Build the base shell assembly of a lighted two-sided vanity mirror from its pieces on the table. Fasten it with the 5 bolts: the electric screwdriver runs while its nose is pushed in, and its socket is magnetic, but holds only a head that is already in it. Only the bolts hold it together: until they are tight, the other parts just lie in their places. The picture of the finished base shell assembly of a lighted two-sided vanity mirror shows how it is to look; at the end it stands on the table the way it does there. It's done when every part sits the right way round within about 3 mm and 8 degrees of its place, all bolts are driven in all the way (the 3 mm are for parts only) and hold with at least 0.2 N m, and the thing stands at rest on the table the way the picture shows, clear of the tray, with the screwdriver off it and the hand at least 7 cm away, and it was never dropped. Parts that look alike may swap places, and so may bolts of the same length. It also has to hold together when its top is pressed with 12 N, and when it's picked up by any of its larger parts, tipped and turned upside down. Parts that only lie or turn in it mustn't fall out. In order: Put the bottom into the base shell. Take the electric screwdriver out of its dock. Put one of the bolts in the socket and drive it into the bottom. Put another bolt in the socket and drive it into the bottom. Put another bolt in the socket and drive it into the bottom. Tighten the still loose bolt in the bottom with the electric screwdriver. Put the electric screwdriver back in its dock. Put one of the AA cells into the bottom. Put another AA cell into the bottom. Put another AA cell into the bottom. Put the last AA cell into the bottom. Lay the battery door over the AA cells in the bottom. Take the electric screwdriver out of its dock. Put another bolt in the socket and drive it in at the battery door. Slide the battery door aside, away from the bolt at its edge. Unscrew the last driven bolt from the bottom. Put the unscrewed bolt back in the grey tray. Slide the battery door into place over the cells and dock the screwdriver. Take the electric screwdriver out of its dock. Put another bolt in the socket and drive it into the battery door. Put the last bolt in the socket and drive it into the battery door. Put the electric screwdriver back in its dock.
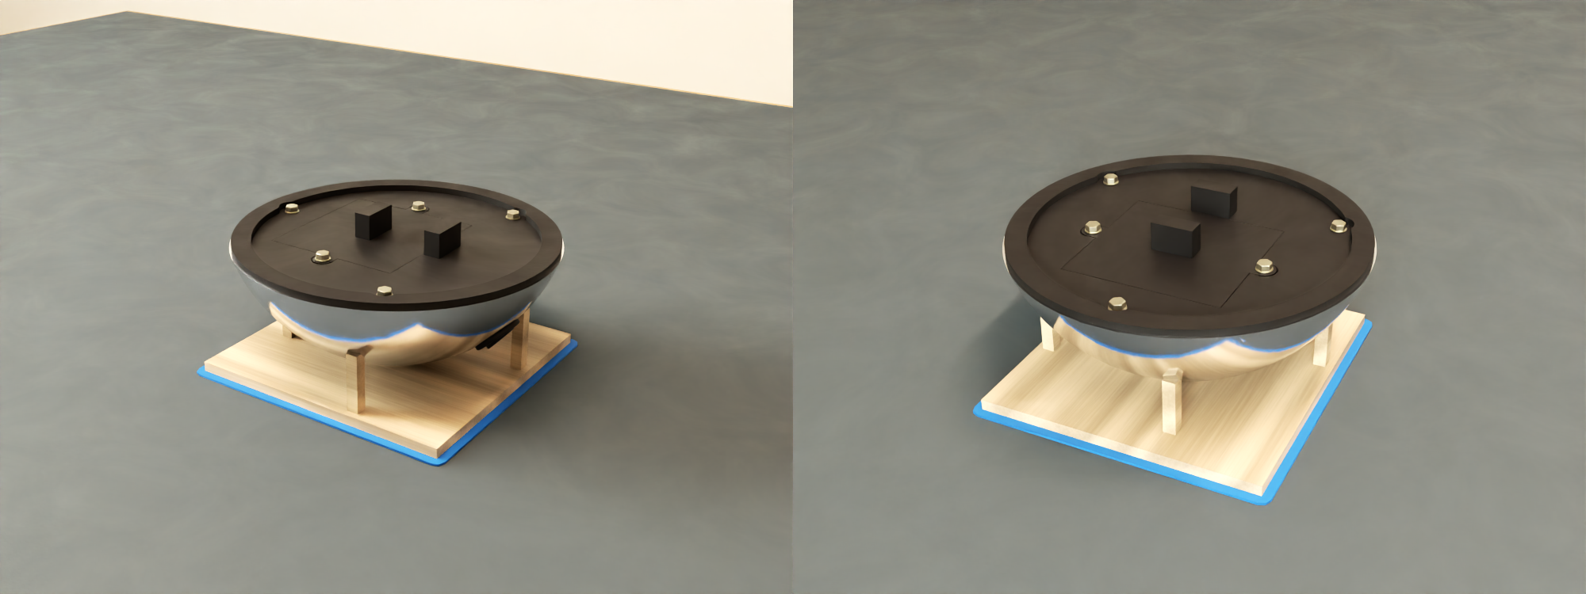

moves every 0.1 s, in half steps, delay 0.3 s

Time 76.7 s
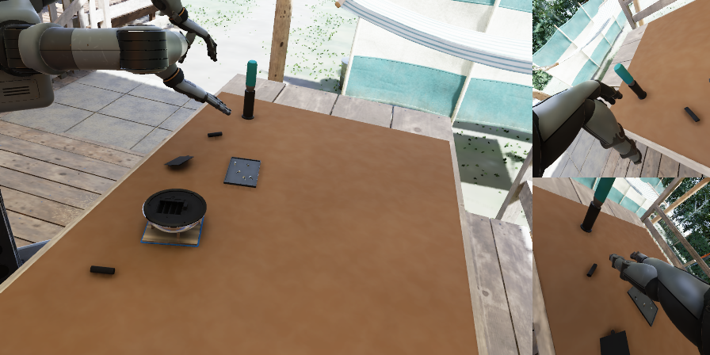C534 R458653554497600497595504531047t571587586i534646592m506655599r478647593e443574462 L451625603502600503415503447096t517513622i529394623m506393625r482393621e353574640

hold
hold
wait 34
R500492500506500498500
R500484500512500498500
R503478503518500496500
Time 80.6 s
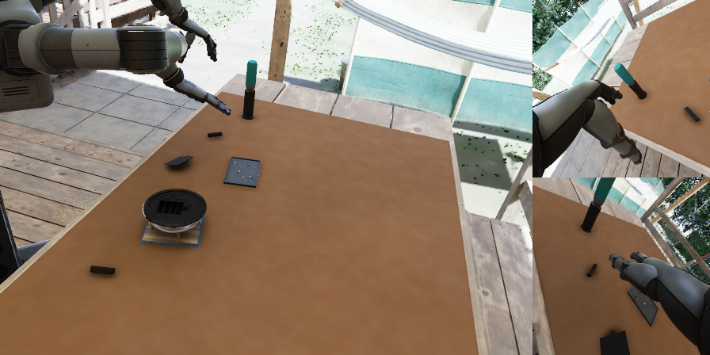C534 R458653554497600497595504531047t571587586i534646592m506655599r478647593e443574462 L451625603502600503415503447096t517513622i529394623m506393625r482393621e353574640

R509476507521502494500
R515474514528500496500
R522472520533498497500
R527474522535498496500
R532474525535498498500
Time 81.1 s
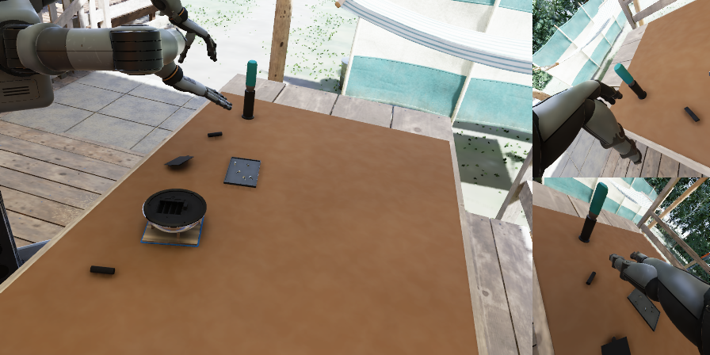C534 R459648555501599512595496530047t571587586i534646592m506655599r478647593e440573455 L451625603502600503415503447096t517513622i529394623m506393625r482393621e353574640

R535478528536496500500
R539480531537494502500
R541482532535494502500
R544482535536494504500
R545484537536492506500
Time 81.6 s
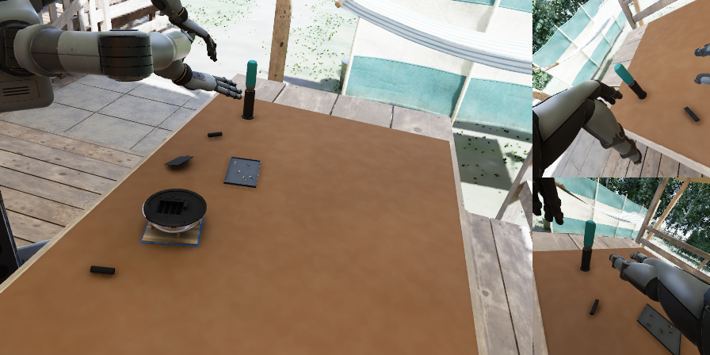C534 R467640562501592540594486530047t571587586i534646592m506655599r478647593e438574450 L451625603502600503415503447096t517513622i529394623m506393625r482393621e353574640

R546486539535492509500
R548488540533492509500
R551490541534492511500
R551492541534492513500
R551492541533494516500
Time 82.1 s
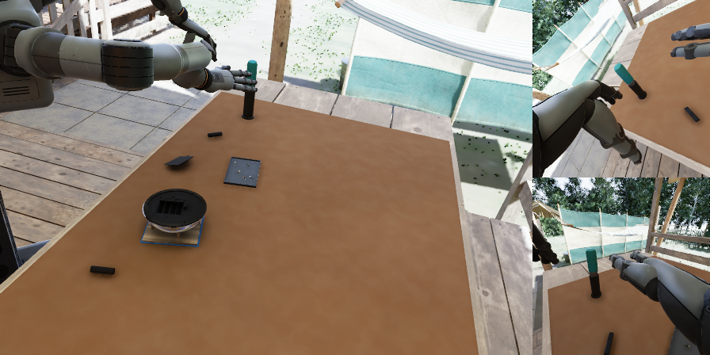C534 R478635573492574567593481531047t571587586i534646592m506655599r478647593e439579450 L451625603502600503415503447096t517513622i529394623m506393625r482393621e353574640

R549494542531494516500
R547494543532494518500
R547498543531494521500
R545498543529494522500
R541500545526496520500
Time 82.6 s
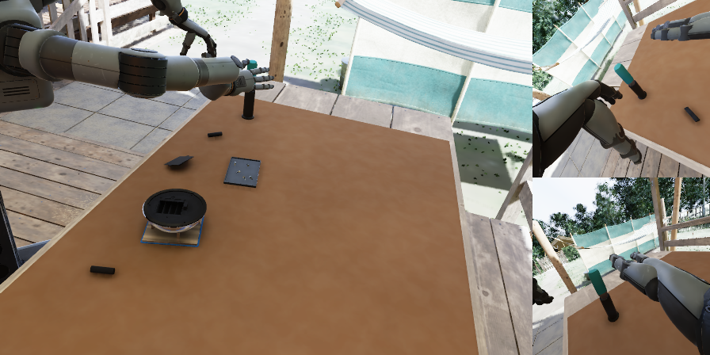C534 R492632586477546586593485534047t571587586i534646592m506655599r478647593e445586463 L451625603502600503415503447096t517513622i529394623m506393625r482393621e353574640

R538504542526498520500
R530504536524498521500
R522506531519498519500
R514506527516500515500
R506508523514500514500
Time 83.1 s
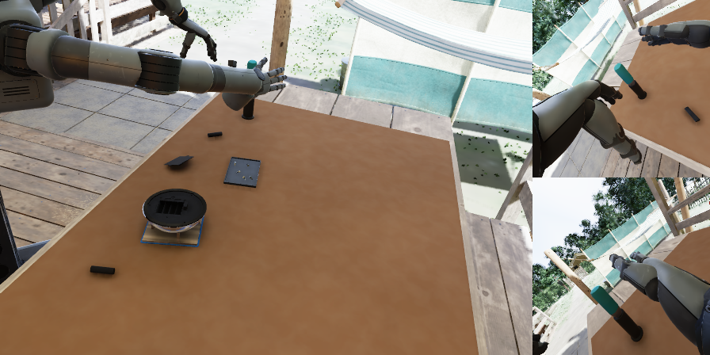C534 R502631597466520592593494536047t571587586i534646592m506655599r478647593e447591477 L451625603502600503415503447096t517513622i529394623m506393625r482393621e353574640

R502506518511500513500
R501504515510500509500
R499502509
hold
R499500498
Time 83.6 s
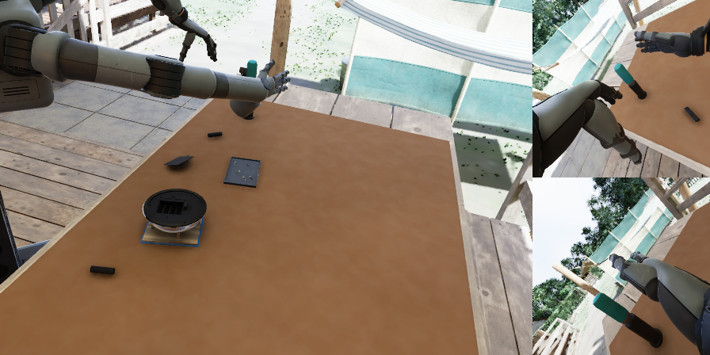C534 R505632603462501593593503538047t571587586i534646592m506655599r478647593e447598488 L451625603502600503415503447096t517513622i529394623m506393625r482393621e353574640

hold
hold
hold
hold
hold
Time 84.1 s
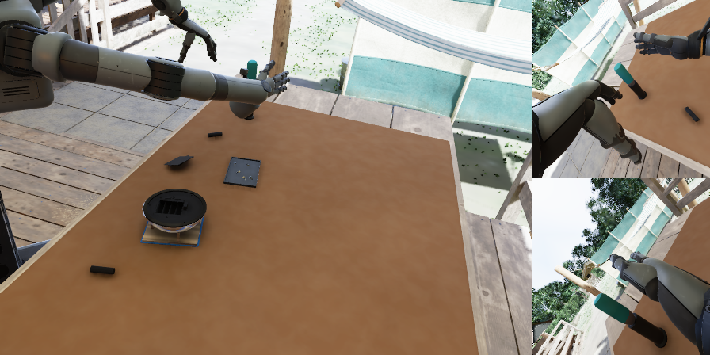C534 R505632604462498593593504538047t571587586i534646592m506655599r478647593e447599489 L451625603502600503415503447096t517513622i529394623m506393625r482393621e353574640

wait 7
R494500508
R480500535
R468500560
R464498570
R465498568500502500500
R472500552
R481500536
R484500533
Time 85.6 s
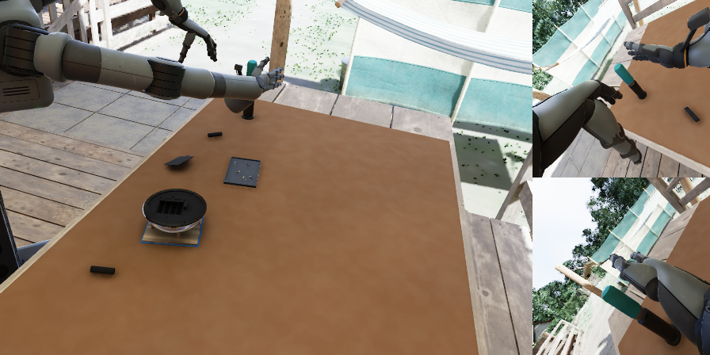C534 R500632615462498593593504538047t571587586i534646592m506655599r478647593e446601495 L451625603502600503415503447096t517513622i529394623m506393625r482393621e353574640

R485498531
R488498521
R492498513
R496500508
R496500506
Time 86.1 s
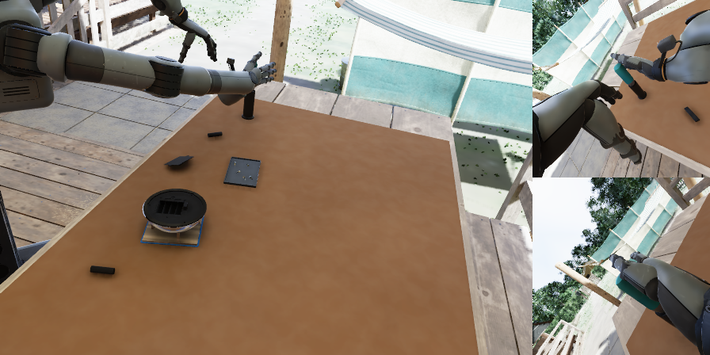C534 R493632627463498593593504537047t571587586i534646592m506655599r478647593e443604503 L451625603502600503415503447096t517513622i529394623m506393625r482393621e353574640

R496500508
R496500508
hold
hold
hold
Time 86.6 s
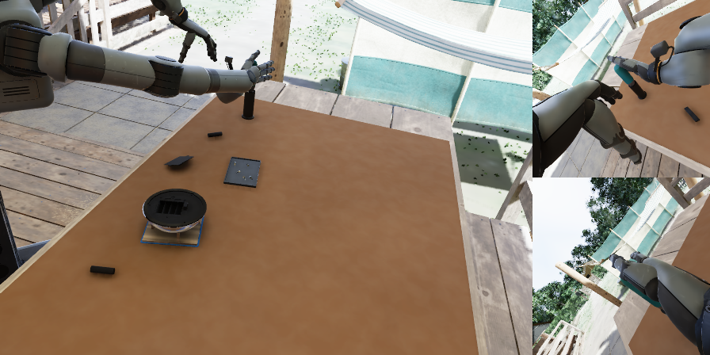C534 R492632629463498593593504537047t571587586i534646592m506655599r478647593e443604505 L451625603502600503415503447096t517513622i529394623m506393625r482393621e353574640

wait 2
Ri500500501
Rt500501499i499492509m500498502
Rt499503497i497470520m500480515r501490510
Rt497506495i495447516m500453519r504466520
Rt496506495i495447502m500441509r505445515
Rt496505496i497466493m500453496r505447502
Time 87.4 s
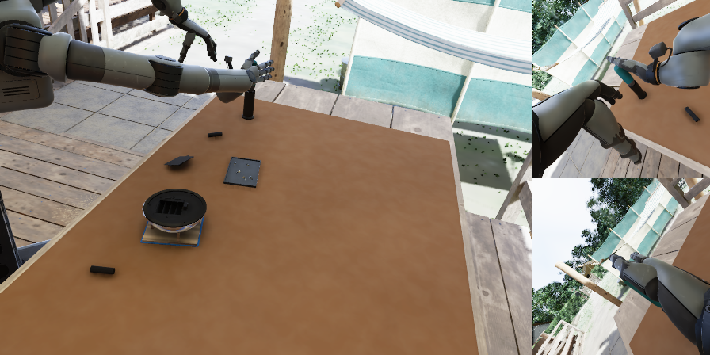C534 R492632630463498593593504537046t571587586i534644595m506655600r478647593e443604505 L451625603502600503415503447096t517513622i529394623m506393625r482393621e353574640

Rt498503498
Rm500491496r501488496
Rm500497498r500495497
hold
Ri500495498m500494497r501493496
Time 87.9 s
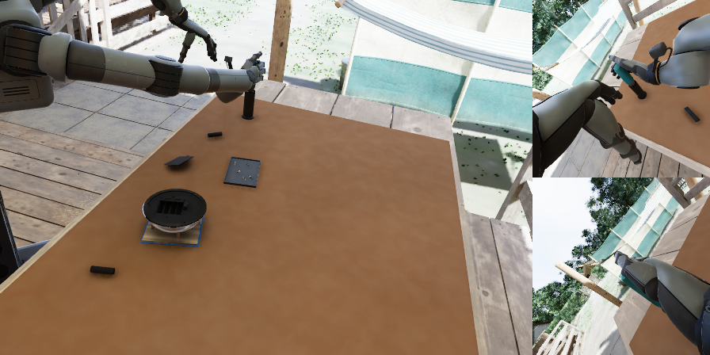C534 R492632630463498593593504537000t567595580i527582605m506588613r484584609e443604505 L451625603502600503415503447096t517513622i529394623m506393625r482393621e353574640

Ri499487493m500486493r501486492
Ri499487493m500486492r501487492
Rm500487491r500495498
R498500501i500504503m500489490r500504503
R498500501m500490490
R501498502i500498498m500498498r500497498
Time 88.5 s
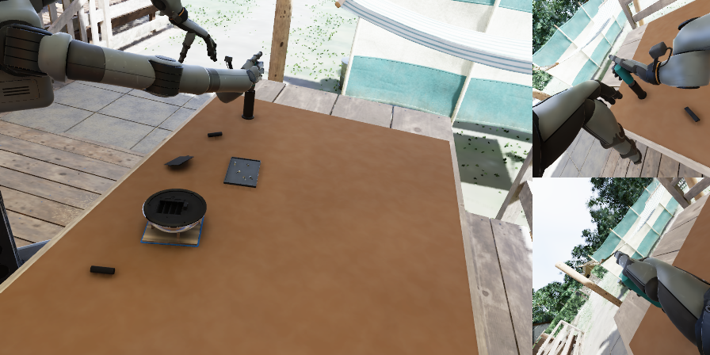C534 R492632630463498593593504537000t567595580i526570599m506573605r485569600e443604505 L451625603502600503415503447096t517513622i529394623m506393625r482393621e353574640

R501500502i500496498m500498498r500496498
R501500502i500495497m500497497r500495497
Ri500495496r500495497
R501500504i500494496m500496495r500494496
R501500504i500495496m500496495r500495496
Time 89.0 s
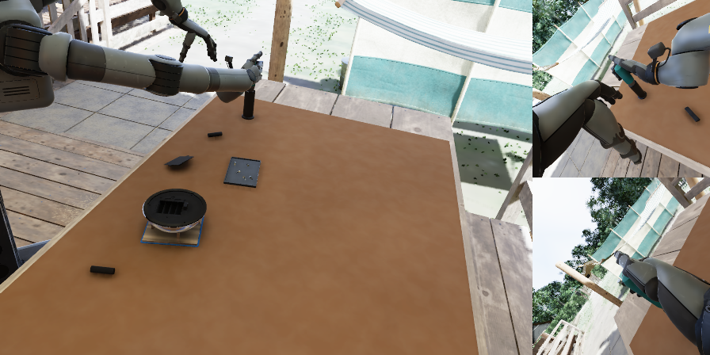C534 R492632630463498593593503537000t567595580i526569599m506564597r485568600e442604506 L451625603502600503415503447096t517513622i529394623m506393625r482393621e353574640

R499498504i500495496m500496495r500495496
R501498504
Rm500497496
R501498502i500496496m500497496r500497497
R501498504m500497496r500497497
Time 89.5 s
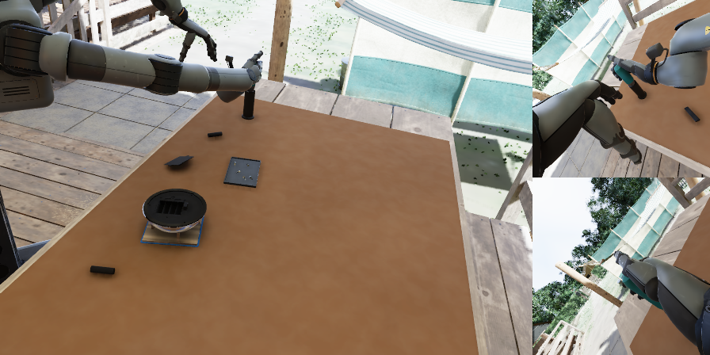C534 R493632631463498593593503537000t568595579i526563595m506560595r486562596e442604507 L451625603502600503415503447096t517513622i529394623m506393625r482393621e353574640

Rm500497496
R499500504i500497496m500497496r500497497
Ri500497496m500497496
Ri500497496m500497496r500497497
Ri500497496m500497496
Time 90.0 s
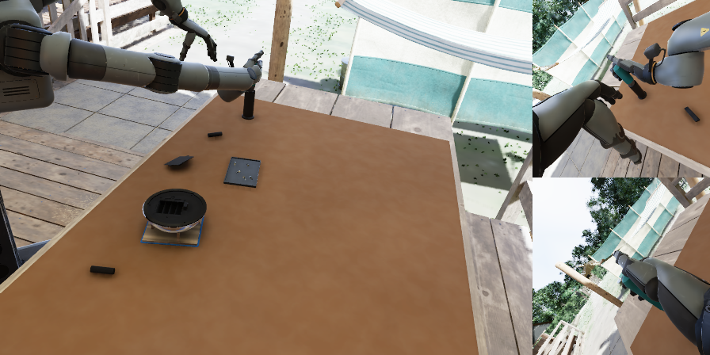C534 R493632632463498593593503537000t569594579i526561594m506558594r486559594e441604509 L451625603502600503415503447096t517513622i529394623m506393625r482393621e353574640

Ri500497496r500497497
Ri500497496m500497496
Ri500497496r500497497
Ri500497496
Ri500497496m500497496
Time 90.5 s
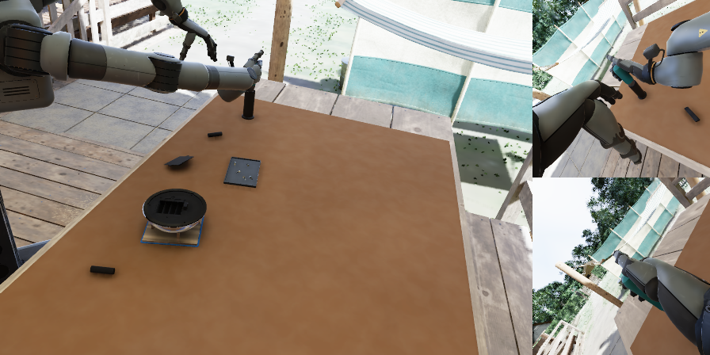C534 R493632632463498593593503537000t569594579i526560594m506556593r486557593e441604510 L451625603502600503415503447096t517513622i529394623m506393625r482393621e353574640

Ri500497496r500497497
hold
Ri500497496m500497495
hold
Ri500497496r500497497
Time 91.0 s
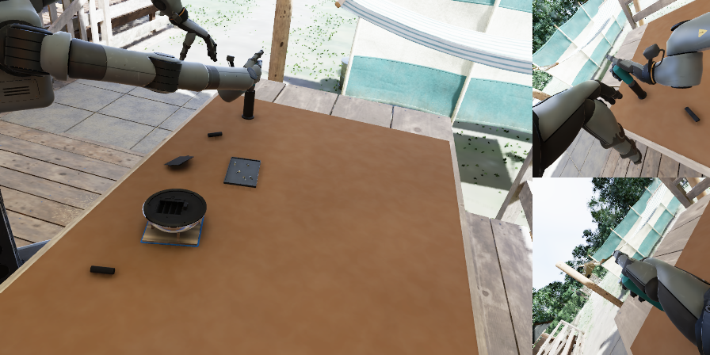C534 R493632633463498593593503537000t570594579i525559594m506555593r486556593e441604510 L451625603502600503415503447096t517513622i529394623m506393625r482393621e353574640

Ri500497496
hold
Ri500497496m500497495
hold
hold
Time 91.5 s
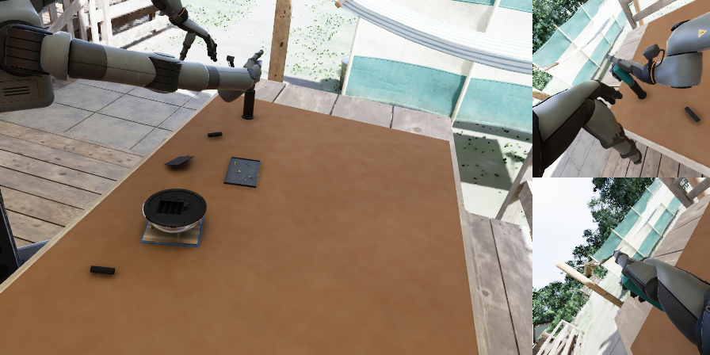C534 R493632633463498593593503537000t570594579i525558594m506554593r486555592e441604510 L451625603502600503415503447096t517513622i529394623m506393625r482393621e353574640

Ri500497496
hold
hold
Ri500497496m500497495
Rr500497497
hold
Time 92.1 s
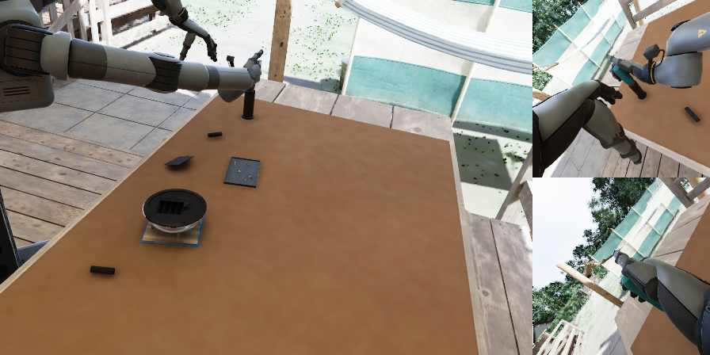C534 R493632633463498593593502538000t570594579i525557594m506553593r486555592e441604510 L451625603502600503415503447096t517513622i529394623m506393625r482393621e353574640

hold
Ri500497495
hold
hold
hold
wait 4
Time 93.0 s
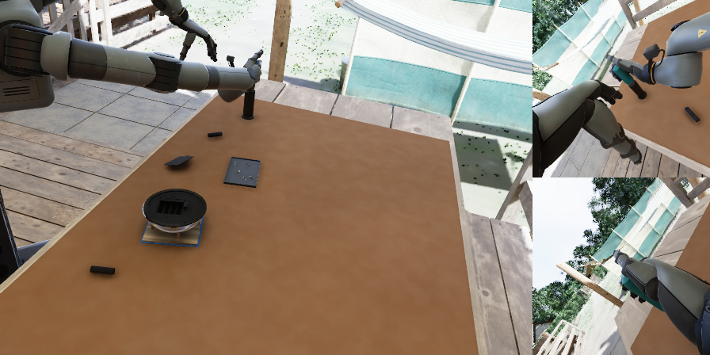C534 R493632633462498593593502538000t570594579i525556593m506553592r486554592e441604510 L451625603502600503415503447096t517513622i529394623m506393625r482393621e353574640

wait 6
R499498498
R502498499
R504500499
R504500499m500497495r500497497
R504498499
R504496499
R502488499i500497496
R502480499r500497497
R500466500
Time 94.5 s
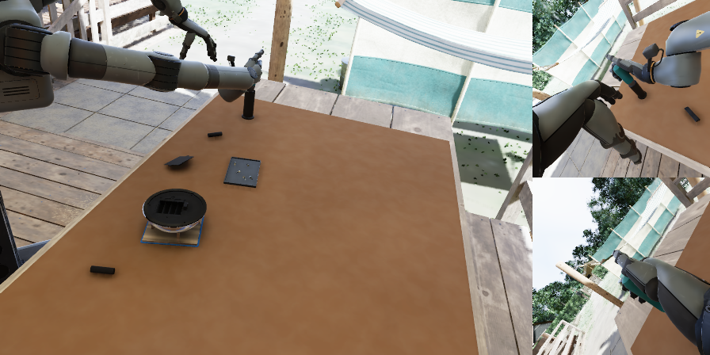C534 R494632633463498593593503537000t570593579i525556593m506552592r486553591e440604511 L451625603502600503415503447096t517513622i529394623m506393625r482393621e353574640

R500452500i500497495m500498495r500498497
R500436500r500498497
R500426500m500498495
R497420499i500497495m500498495r500498497
R497418499r500498497
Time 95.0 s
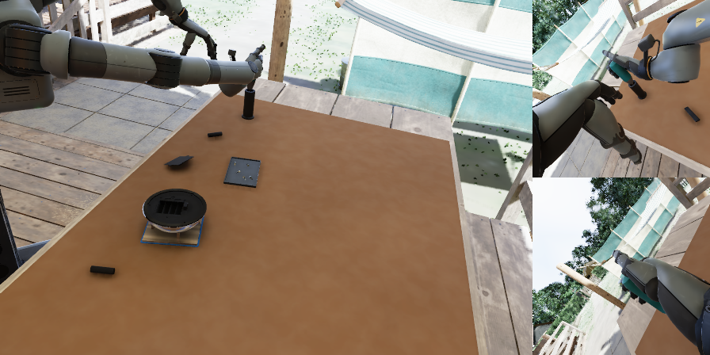C534 R494626633463497593593504537000t570594579i525555593m506551591r486551590e442600510 L451625603502600503415503447096t517513622i529394623m506393625r482393621e353574640

R500416500m500498495
R500416500i500497495r500498497
R499436498m500498495r500498497
R497468499m500498495r500498497
Ri500497495m500498495r500498497
